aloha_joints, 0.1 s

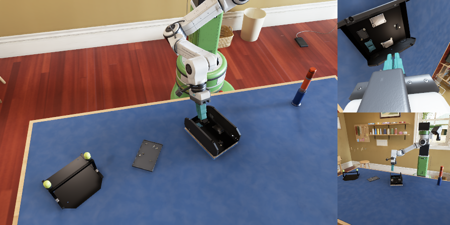R joints 89 60 -86 112 60 -78 -87, 807 -294 907, 42 8 -90, 87 25 43, 8. Torso joints 425. Base. Camera 1539 -594 1819, -64 13 -75, 20 98 0
[1.545, 1.055, -1.503, 1.948, 1.040, -1.369, -1.511, 0.09, 0.425, 0.000, 0.000, 0.000]

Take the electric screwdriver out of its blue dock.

[1.547, 1.068, -1.508, 1.953, 1.050, -1.363, -1.504, 0.10, 0.452, 0.000, 0.000, 0.000]
